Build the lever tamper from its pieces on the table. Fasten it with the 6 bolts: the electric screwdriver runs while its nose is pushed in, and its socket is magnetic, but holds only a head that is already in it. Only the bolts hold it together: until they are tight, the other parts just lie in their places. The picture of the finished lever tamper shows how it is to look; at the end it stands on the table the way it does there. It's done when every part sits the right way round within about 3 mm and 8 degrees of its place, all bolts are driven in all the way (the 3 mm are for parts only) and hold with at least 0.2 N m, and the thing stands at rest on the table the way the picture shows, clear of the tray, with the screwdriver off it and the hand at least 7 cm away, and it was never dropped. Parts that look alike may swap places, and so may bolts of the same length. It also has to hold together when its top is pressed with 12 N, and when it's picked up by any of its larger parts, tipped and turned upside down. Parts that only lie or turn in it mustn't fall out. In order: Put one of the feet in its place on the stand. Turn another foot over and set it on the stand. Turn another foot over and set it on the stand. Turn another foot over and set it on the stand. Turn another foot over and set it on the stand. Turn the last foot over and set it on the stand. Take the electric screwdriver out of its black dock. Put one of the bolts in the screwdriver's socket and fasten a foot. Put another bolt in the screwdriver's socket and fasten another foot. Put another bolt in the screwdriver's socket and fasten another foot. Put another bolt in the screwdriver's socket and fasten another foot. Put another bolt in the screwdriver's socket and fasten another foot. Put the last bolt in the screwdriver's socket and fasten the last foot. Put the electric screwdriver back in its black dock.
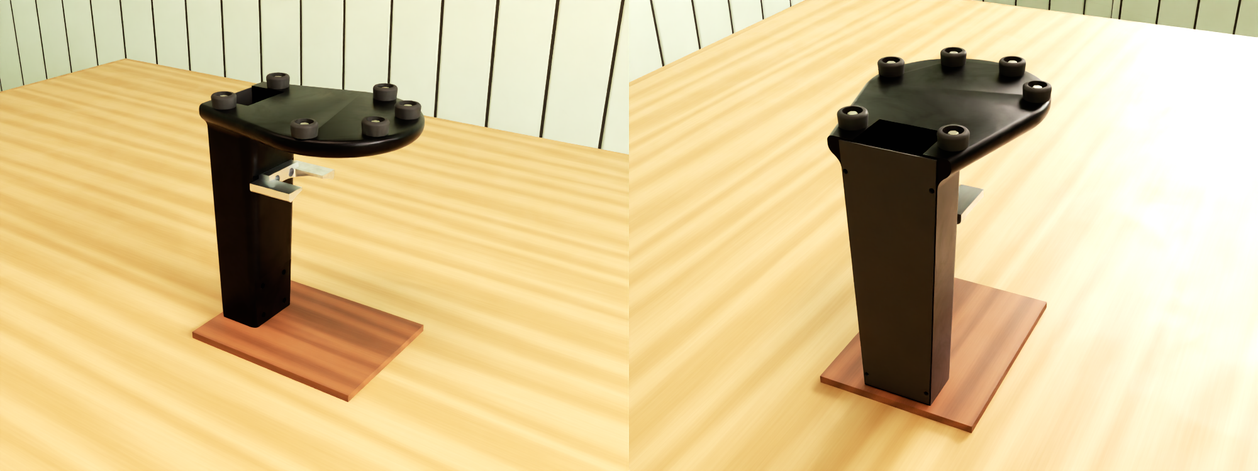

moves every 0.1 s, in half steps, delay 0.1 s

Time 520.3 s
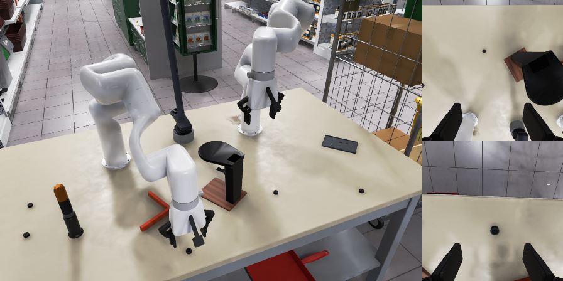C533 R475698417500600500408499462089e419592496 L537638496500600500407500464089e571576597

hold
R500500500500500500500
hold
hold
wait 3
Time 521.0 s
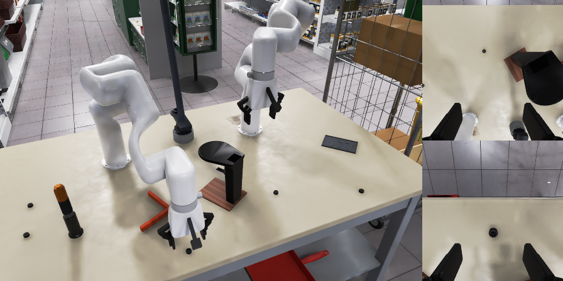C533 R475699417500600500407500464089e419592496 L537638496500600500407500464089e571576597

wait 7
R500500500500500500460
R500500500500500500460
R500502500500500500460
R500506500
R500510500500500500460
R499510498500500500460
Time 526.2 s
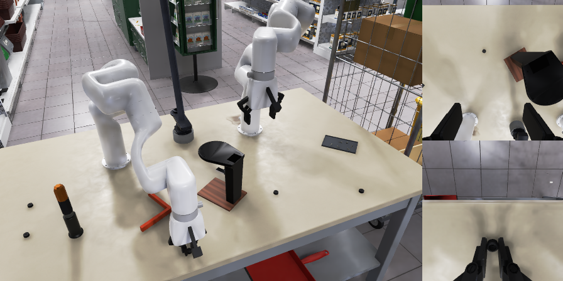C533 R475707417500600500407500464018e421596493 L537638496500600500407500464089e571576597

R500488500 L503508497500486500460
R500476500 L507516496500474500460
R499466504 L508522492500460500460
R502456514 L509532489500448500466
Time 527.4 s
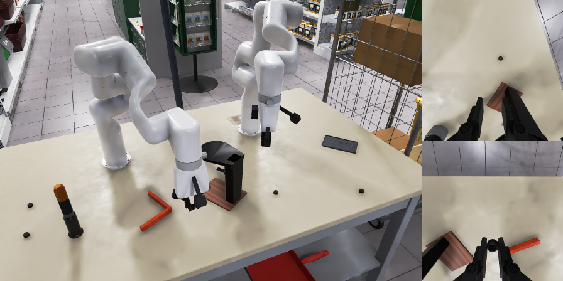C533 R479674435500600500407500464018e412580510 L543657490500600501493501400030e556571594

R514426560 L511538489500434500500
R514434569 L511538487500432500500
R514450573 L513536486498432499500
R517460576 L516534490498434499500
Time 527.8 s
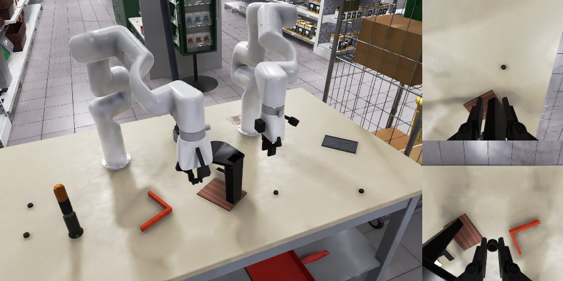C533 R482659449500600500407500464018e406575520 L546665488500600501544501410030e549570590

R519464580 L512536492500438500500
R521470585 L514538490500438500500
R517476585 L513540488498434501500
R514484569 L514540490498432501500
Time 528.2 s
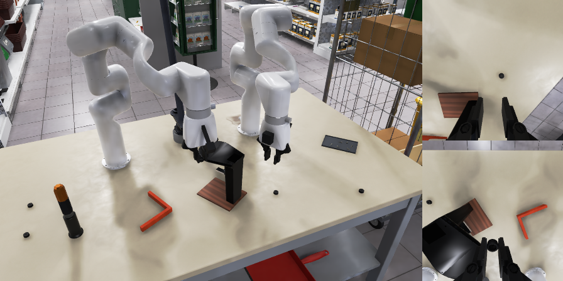C533 R486651470500600500407500464018e400571530 L549675486500600501585500447030e540571583

R511498547 L514538490498432501500e461508471
R505510528 L511538489500434500500
R504512514 L509536489499440498500
R501512504 L512538491499438498500
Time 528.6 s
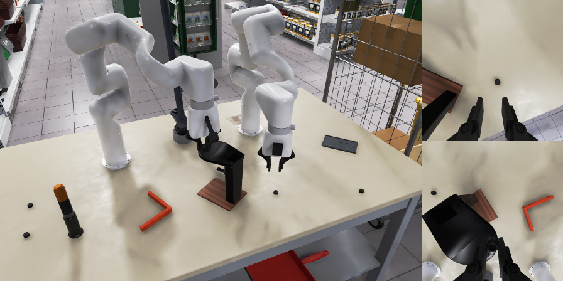C533 R488652476500600500407500464018e398571532 L552682483500600501599500489030e533573577

R500508500 L512540491498442501500
R499504498 L512544491498452501500
L509546494500464500500
L503540495500480500500
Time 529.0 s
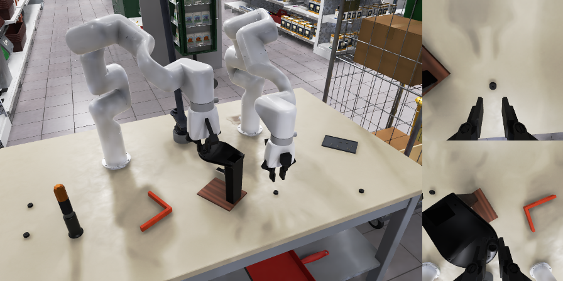C533 R488654477500600500407500464018e398571532 L554691482500600501596500529030e525577569

L503534497498490501500
L500524500
L499518502
hold
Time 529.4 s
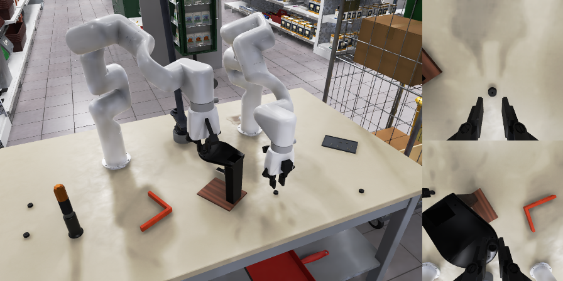C533 R488654477500600500407500464018e398571532 L554698481500600500593500536030e522580564

hold
hold
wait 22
R500502500 L500506500
R501504502 L500512500
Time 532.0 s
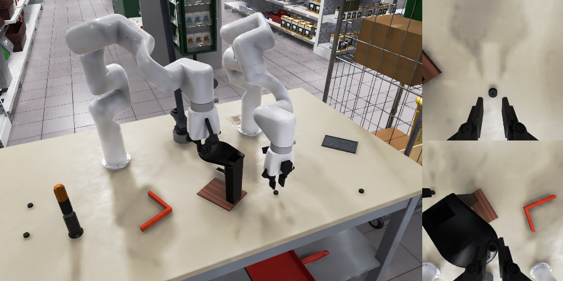C533 R488654477500600500407500464018e398571532 L554698481500600500593500536030e522580564

R499512502 L502522499
R497516505 L504528499
R497518503 L502530499e487516481
R501514502 L500526500
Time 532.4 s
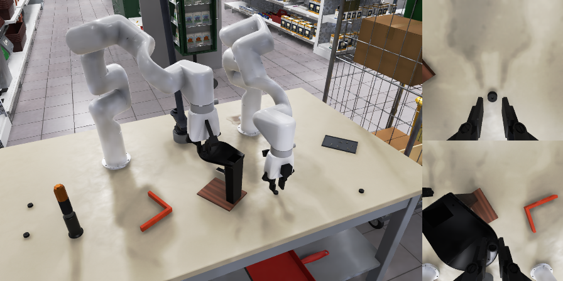C533 R487656477500600500407500464018e399571532 L555703481500600500593500536030e521582561

L500520500
R500506500 L502512499
L498506501
R498502501 L498502501
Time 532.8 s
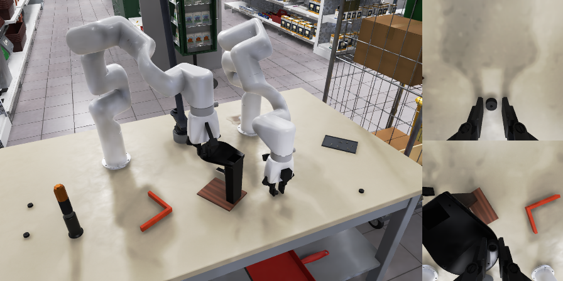C533 R488658477500600500407500464018e399571531 L555707481500600500593500536030e520585558

hold
hold
R500502500500500500515 L500500500500500500483
R500502500500500500509
hold
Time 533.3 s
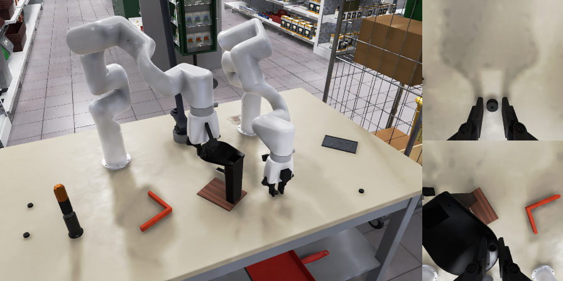C533 R487658477500600500407500464018e399571531 L554707481500600500593500536030e520585558

hold
hold
hold
hold
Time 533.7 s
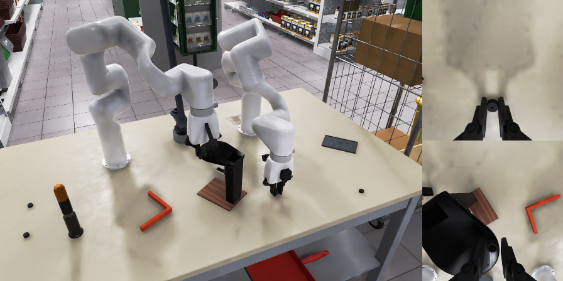C533 R487658477500600500407500464027e399571531 L555707481500600500593500536018e520585558

L500500500500500500494
hold
hold
hold
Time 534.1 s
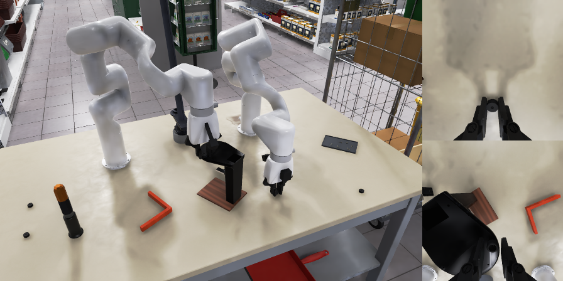C533 R487658477500600500407500464027e399571531 L555707481500600500593500536018e520585558

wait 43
R500498500 L500498500
R500494500 L501494502
R500484500 L498484501
R499474498501498498500 L498474499499500502500
R499468498502494493500 L493458498496500509500
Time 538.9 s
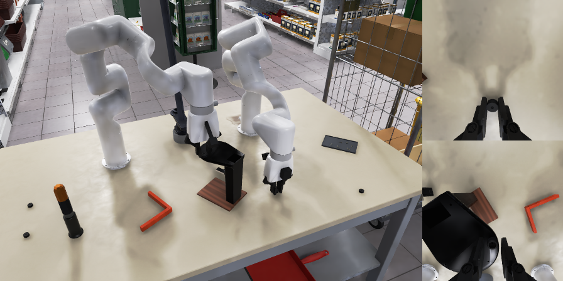C533 R487656477500600500407500464027e399571532 L554705481499600500593501536018e520584559

R499466496505488486500 L490444501493500521500
R501468498508480475500 L479426497489500534500
R501466498508472462500 L471412500483500546500
R502468499509466456500 L468406498480500555500
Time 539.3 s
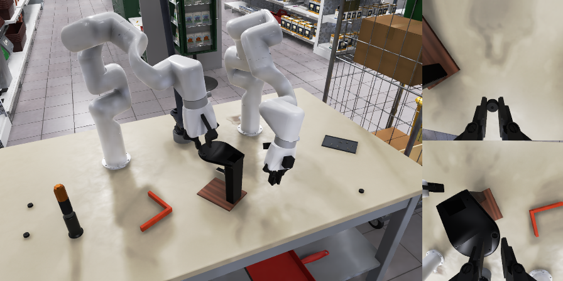C533 R488649477515599505413515453027e394570534 L551691481481598492591521535018e528577568

R502470499508464452500 L466406499478500558500
R502472499504464447500 L464402497479500560500
R504468499501464444500 L462396498477500562500
R504468499497466443500 L463394500476502565500
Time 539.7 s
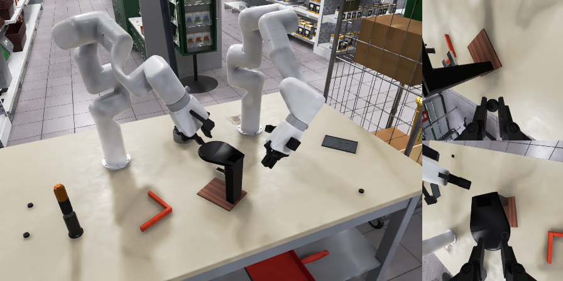C533 R488642477546587517440545434027e386570539 L543671481443579478574561529018e542572580

R501468498495468441500 L463394502475502567500
R501468498493470442500 L461398502475500567500
R501468498490474441500 L460400505476500565500
R501466496488478439500 L456408506476500565500
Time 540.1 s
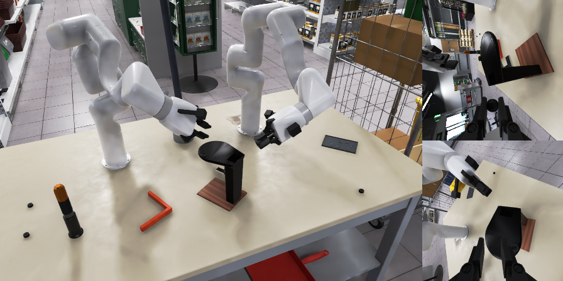C533 R489634476573562528481558421027e381570540 L534648481414539467536592514018e546571584

R501466496488480439500 L450424505477500562500
R501466496486482440500 L435436505477502560500
R499468498483486438500 L421438505476502558500
R499466496483492436500 L418446504481500553500e473508468
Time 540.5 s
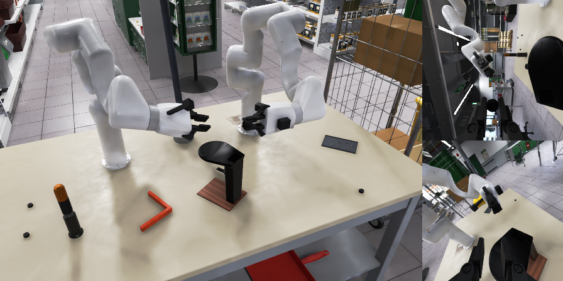C533 R489626475591523535521546414027e381570537 L520630482407487465488599495018e545572580

R497468495483496438500 L423458498485498543500
R499466496481498439500 L440468491489498530500
R499468498481502437500 L449480489494500516500
R502472499484504440500 L466488490498500507500
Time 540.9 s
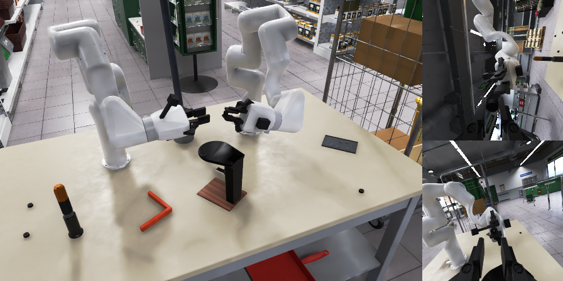C533 R489619475593491536537523410027e385570533 L507622481413464467467593487018e541573576

R506478498486506450500 L478494494
R511488503492506463500 L488496495
R516498506496504476500
R517504508499502488500
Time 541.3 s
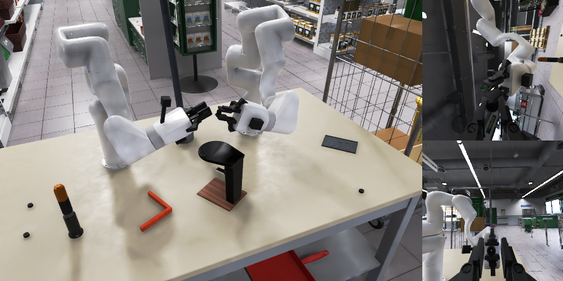C533 R490615475587464533536502407027e394571526 L503621480413463467465593487018e539573576

R512504507
R507504504
hold
hold
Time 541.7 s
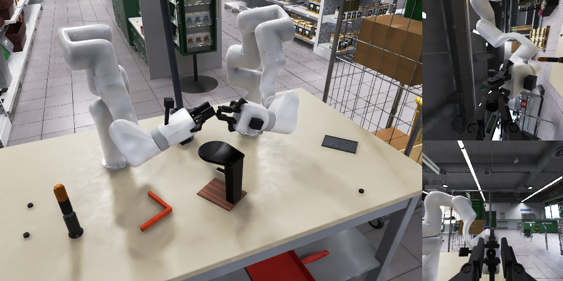C533 R493615476586461533536500407027e397572525 L503621480413463467465593487018e539573576

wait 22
R503502503
R505504505
R511508509
R513508511
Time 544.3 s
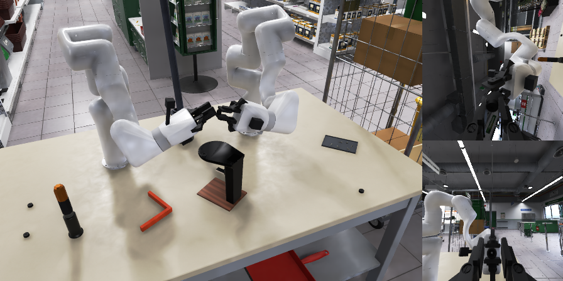C533 R493616476586461533536500407027e397572524 L503621480413463467465593487018e539573576

R515508510
R516508506499500498500
R514506505
R507504504
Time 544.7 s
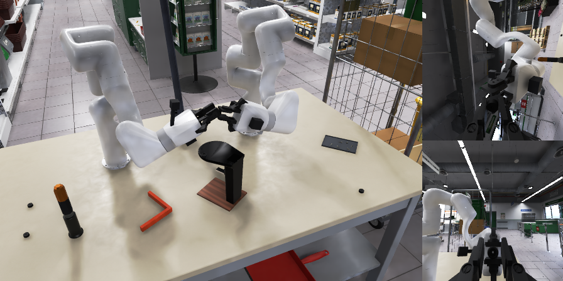C533 R497618478586461533536500407027e399572524 L503621480413463467465593487018e539573576

hold
hold
R500500500500500500486
hold
hold
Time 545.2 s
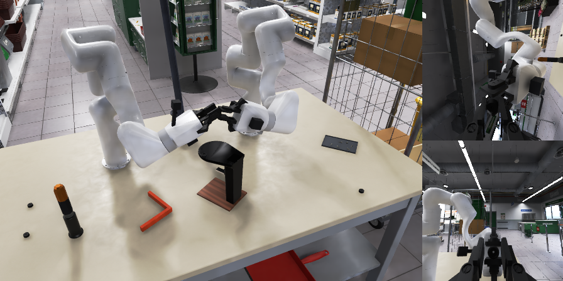C533 R497618479586461533536500407027e400572524 L503621480413463467465593487018e539573576

hold
R500500500
hold
hold
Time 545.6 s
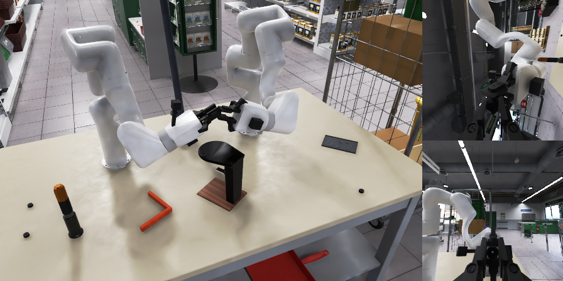C533 R497618478586461533536500407018e400572523 L503621480413463467465593487018e539573576

R500500500500500500494
hold
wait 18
L500500500500500500514
L500500500500500500510
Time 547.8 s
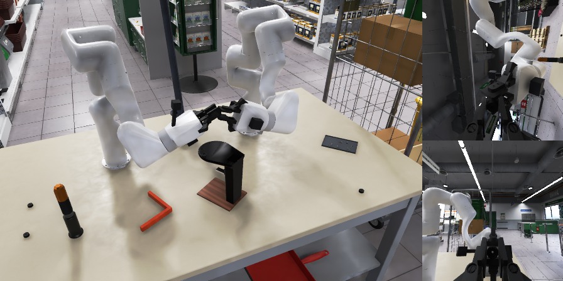C533 R497618478586461533536500407018e400572523 L503621480413463467465593487018e539573576

hold
hold
hold
hold
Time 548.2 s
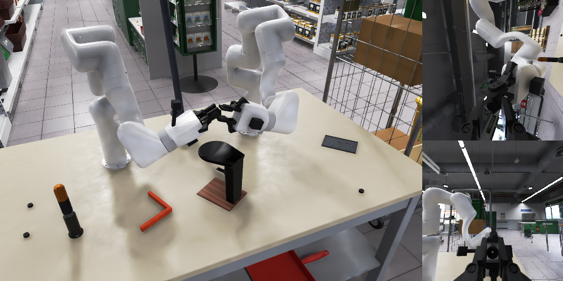C533 R497618478586461533536500407018e400572523 L503621480413463467465593487028e539573576

L502500501
R496498501499500502500 L507502502
R492502502498500507500 L514506505
R488510503494500516500 L525512508
R488524508489500530500 L538518508503500495505
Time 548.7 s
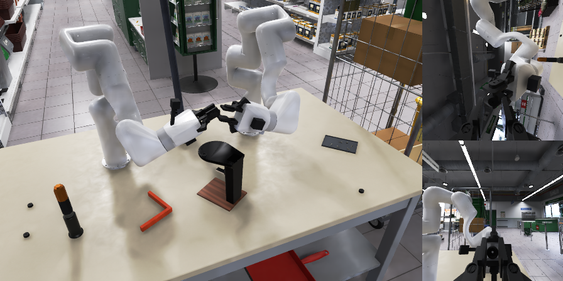C533 R496619479587464533536500407018e398572524 L505622481413463467465593487028e540573576

R484532510484500542500 L555526510505500486500
R484542517481500551500 L566534507508500477500
R481552522478500558500 L578546504513500470500
R479556520475500563500 L581552501513502463500
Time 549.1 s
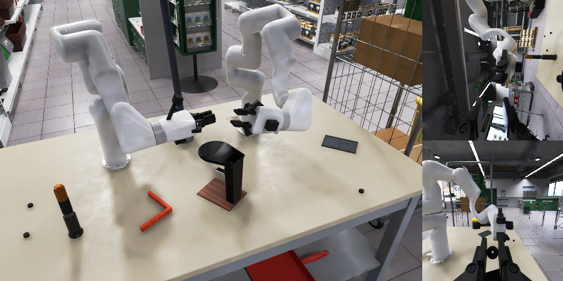C533 R493627482593497536536500407018e387570532 L518628483410475465477597492033e542573576

R480556518475500563500 L590558496514502461497
R482552517477500560500 L596556495516500458500
R482556519477500560500 L596554497516500458500e497510474
R482554519478500556500 L594550495516500458500
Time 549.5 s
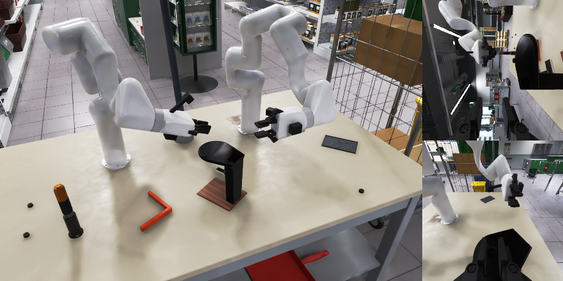C533 R488639486584543533536500407018e377570541 L537641482407506464506600502030e543574572

R486550516483500544500 L592554494516502458500
R491542511487500530500 L597552490516500458500
R494534508495500518500 L594550493516500458500
R497526505498500509500 L594544493514500461500e497522459
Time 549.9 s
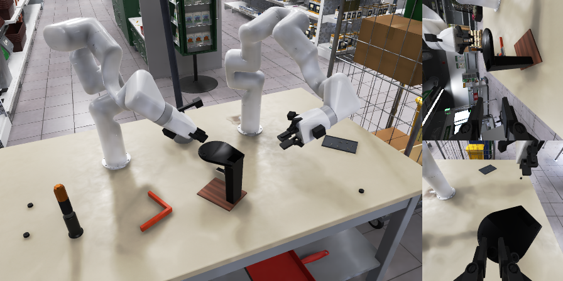C533 R486649489568569526536500407018e376571545 L558652481414538467536592514030e543577564

R501518502 L590544494515500463500
R501510502 L588546497515500463500
L593546498514500461500
R500500500 L597550499516500458500e499532457
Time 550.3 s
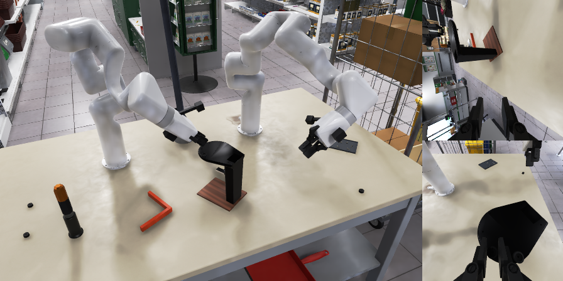C533 R485652489566571526536500407018e377570544 L578662480428564473560577523030e543582556

L602550501516500458500
L601552504516500458500
L600552502516500458500e497538459
L594550502516500458500
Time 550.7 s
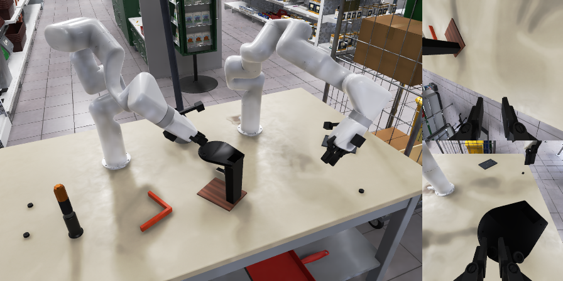C533 R485652489566571526536500407018e377570544 L601673481451585482580552531030e544589547

L592546504516500458500
L595546505514500459500e493542465
L585548500514500461500
L580550497513500463500
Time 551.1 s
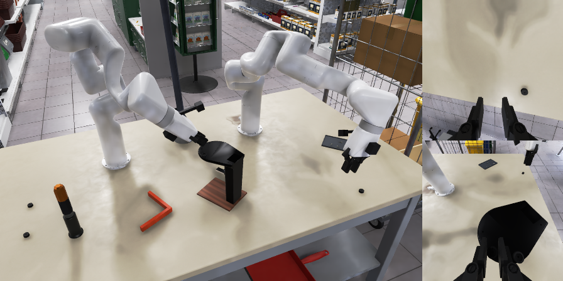C533 R485652489566571526536500407018e377570544 L621683482479597493591523535030e544599539

L565550495511500470500
L545552498506500478500
L524546496503500487500
L512538499e496526486
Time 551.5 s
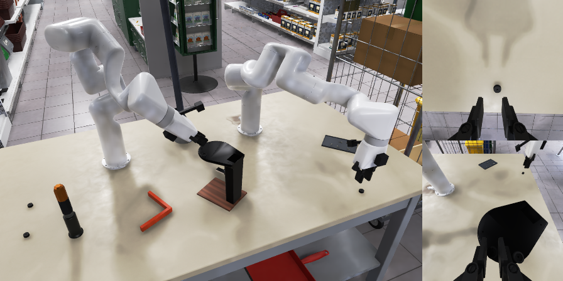C533 R485652489566571526536500407018e377570544 L634694481498600500594502535030e544608532

L504526501499500498500
L500516500499500498500
hold
hold
